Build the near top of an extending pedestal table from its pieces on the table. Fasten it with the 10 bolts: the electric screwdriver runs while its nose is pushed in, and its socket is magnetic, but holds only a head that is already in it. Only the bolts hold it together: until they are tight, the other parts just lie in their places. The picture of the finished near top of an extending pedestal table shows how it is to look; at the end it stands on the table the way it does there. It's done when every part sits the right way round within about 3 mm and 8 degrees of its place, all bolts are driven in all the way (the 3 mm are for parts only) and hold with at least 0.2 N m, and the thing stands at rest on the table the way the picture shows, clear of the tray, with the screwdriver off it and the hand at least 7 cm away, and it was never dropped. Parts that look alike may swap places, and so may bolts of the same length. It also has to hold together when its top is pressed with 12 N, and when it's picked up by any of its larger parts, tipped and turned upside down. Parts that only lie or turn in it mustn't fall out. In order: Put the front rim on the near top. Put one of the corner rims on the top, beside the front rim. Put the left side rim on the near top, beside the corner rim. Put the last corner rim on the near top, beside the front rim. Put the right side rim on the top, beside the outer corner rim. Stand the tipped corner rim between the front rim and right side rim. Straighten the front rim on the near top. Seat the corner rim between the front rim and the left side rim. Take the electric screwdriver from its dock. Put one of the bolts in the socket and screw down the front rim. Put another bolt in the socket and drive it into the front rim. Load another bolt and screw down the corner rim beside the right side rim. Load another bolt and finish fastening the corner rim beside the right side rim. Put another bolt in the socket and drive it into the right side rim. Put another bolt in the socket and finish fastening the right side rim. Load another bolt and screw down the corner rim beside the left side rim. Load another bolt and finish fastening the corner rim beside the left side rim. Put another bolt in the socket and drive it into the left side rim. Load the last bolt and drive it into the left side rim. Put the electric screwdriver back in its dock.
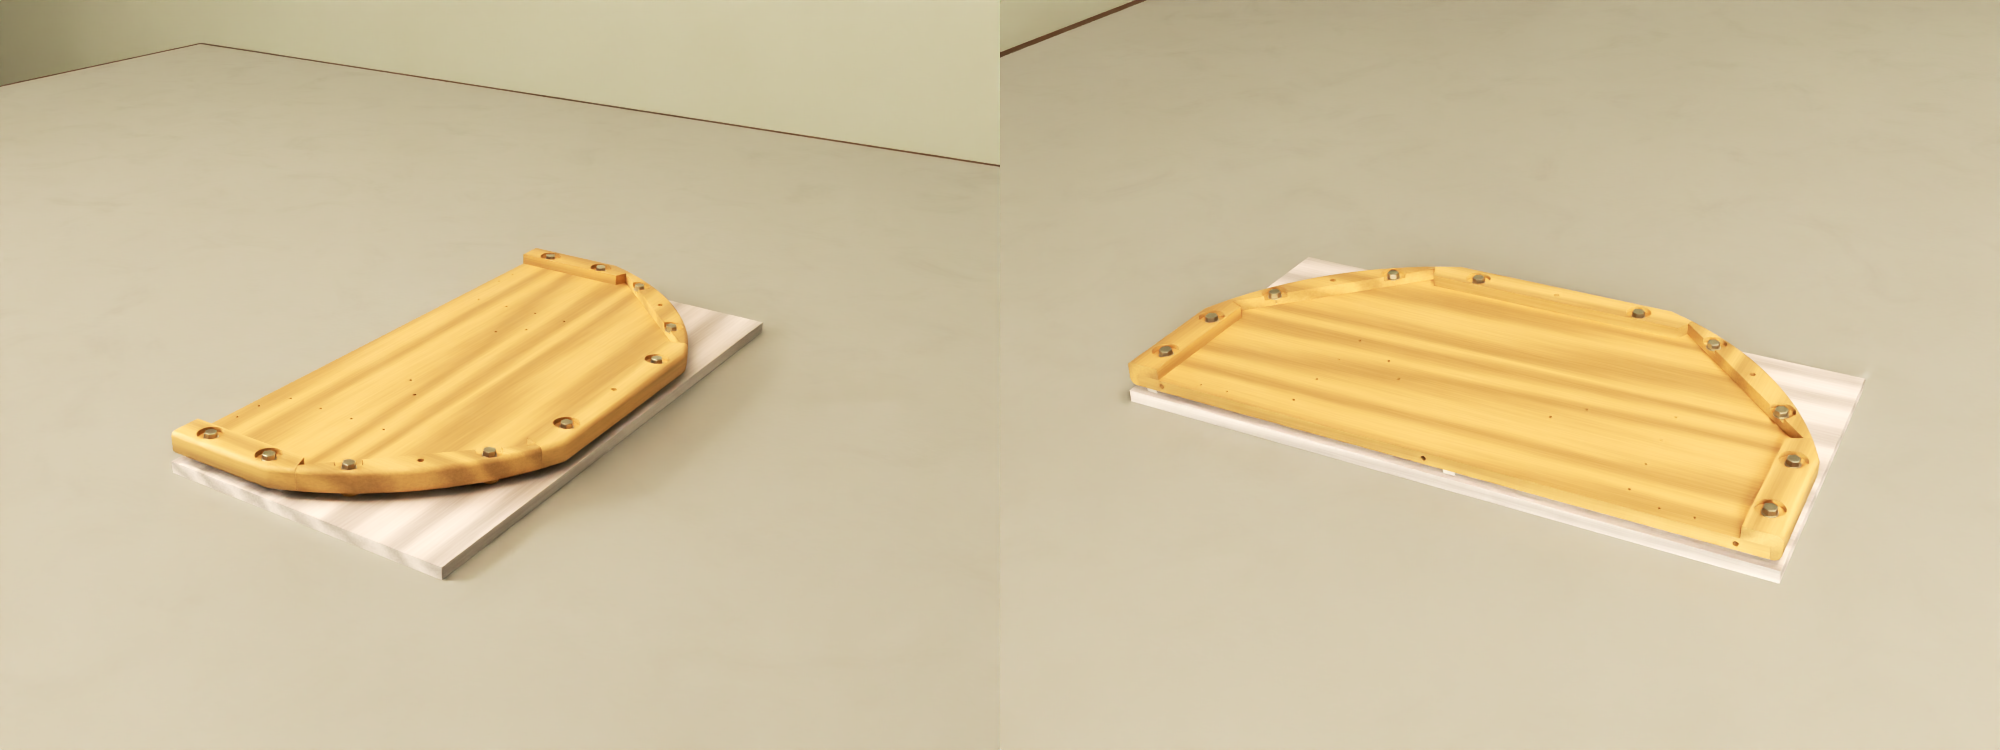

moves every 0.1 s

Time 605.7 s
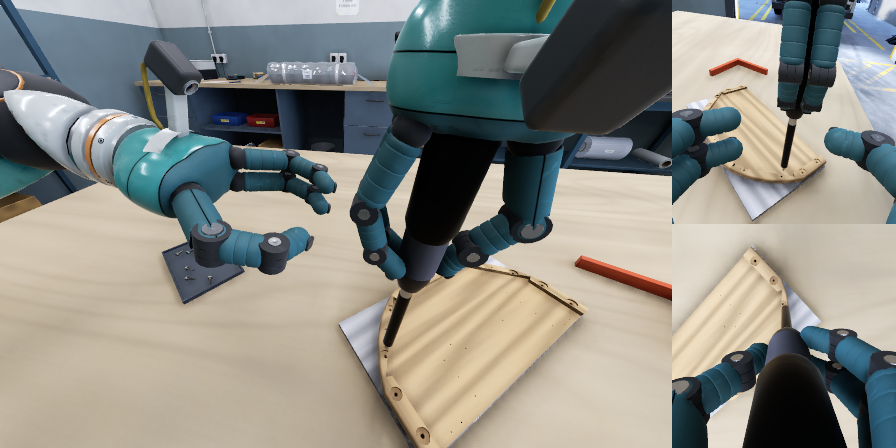C536 R511531276495600499402495522018t500483644i512519646m488518646e587478262 L492526283595525480481496402056t500536634i512463637m488463637e381525246 E512536

R501508500500500500500 L508496489504502498500m500498503
R500503500 L510500494t500502502
L507502498501501500500
R500499500 L503501500
L501500500
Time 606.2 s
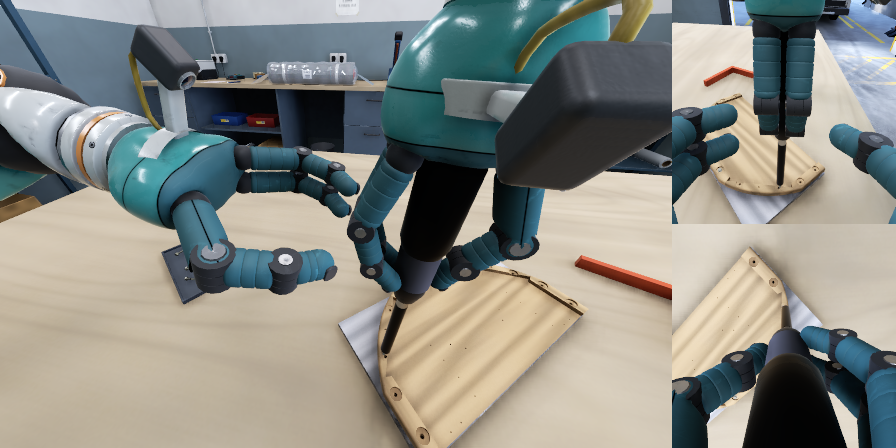C536 R511533276495600499402495522018t500483644i512519646m488518646e587479261 L495525279595525479478501402062t500540639i512461640m488461640e382526247 E512536

hold
hold
hold
hold
hold
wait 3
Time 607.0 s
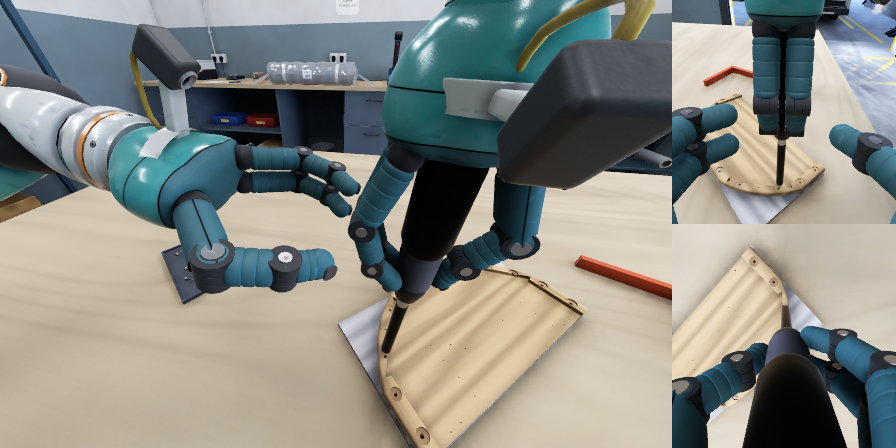C536 R511533276495600499402495522018t500483644i512519646m488518646e587479261 L495525279595525479478501402062t500540639i512461640m488461640e382526247 E512536

hold
hold
hold
hold
hold
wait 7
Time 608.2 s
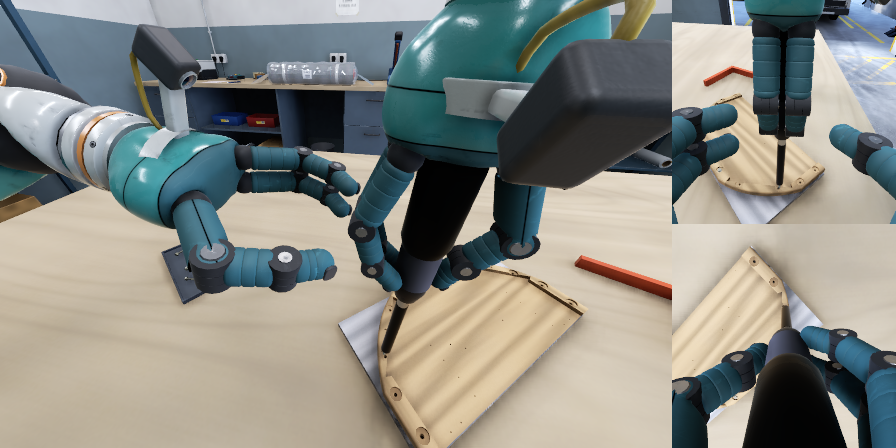C536 R511533276495600499402495522018t500483644i512519646m488518646e587479261 L495525279595525479478501402062t500540639i512461640m488461640e382526247 E512536

hold
hold
hold
hold
hold
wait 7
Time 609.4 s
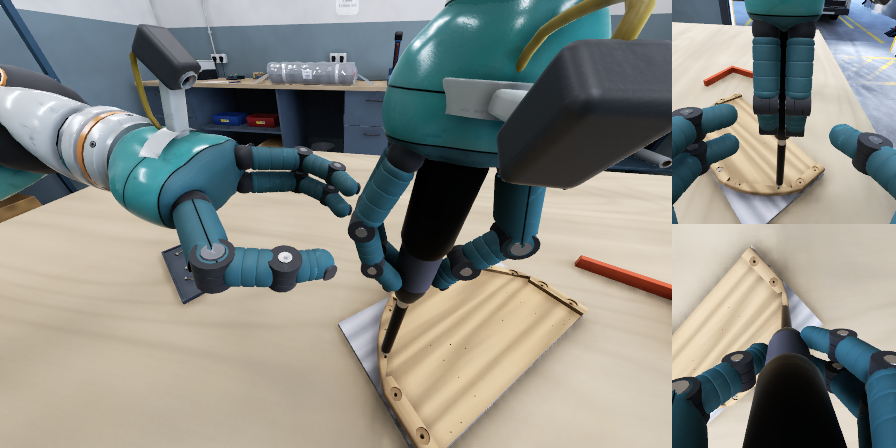C536 R511533276495600499402495522018t500483644i512519646m488518646e587479261 L495525279595525479478501402062t500540639i512461640m488461640e382526247 E512536

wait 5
R501500500
R502502501
R502502501
R501502500
R501502500
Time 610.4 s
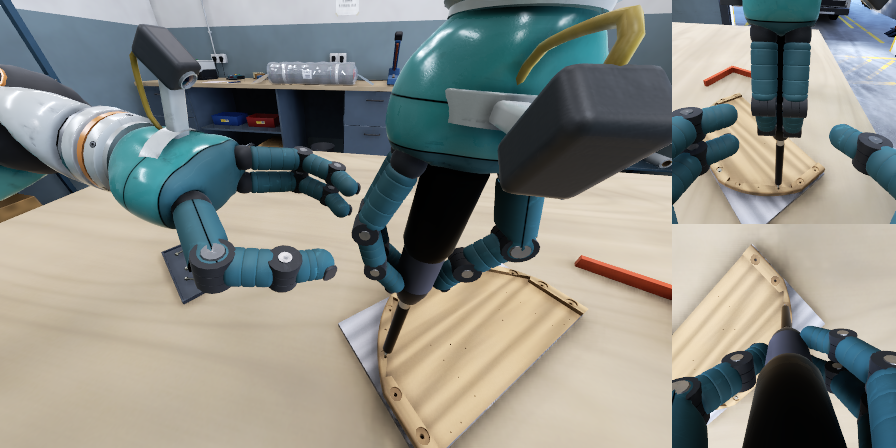C536 R512534276495600499402495522018t500483644i512519646m488518646e588480261 L495525279595525479478501402062t500540639i512461640m488461640e382526247 E512536

hold
R500500500
hold
hold
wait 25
R501500500
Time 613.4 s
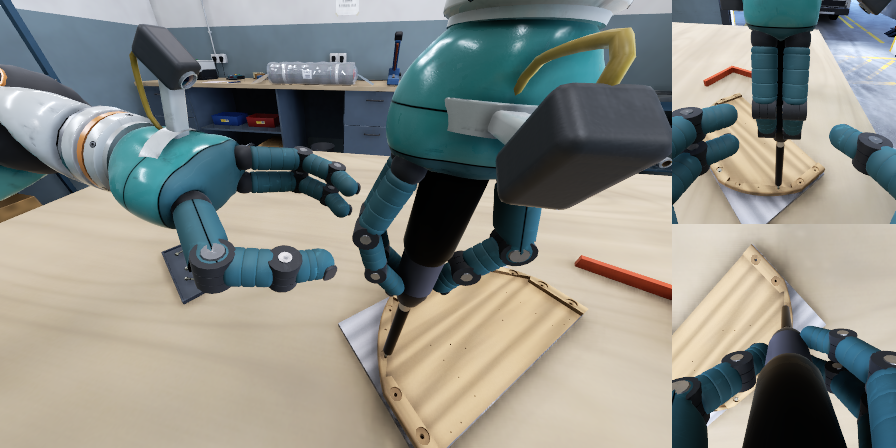C536 R512535276495600499402495522018t500483644i512519646m488518646e588480261 L495525279595525479478501402062t500540639i512461640m488461640e382526247 E512536

hold
R501501500
R500501500
hold
R500500500
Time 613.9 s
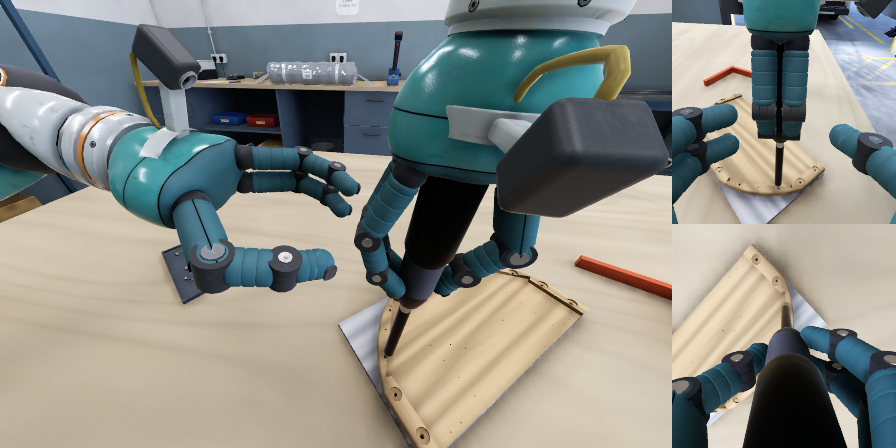C536 R512535276495600499402495522018t500483644i512519646m488518646e588480261 L495525279595525479478501402062t500540639i512461640m488461640e382526247 E512536

hold
R500500500
hold
hold
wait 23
R500499500
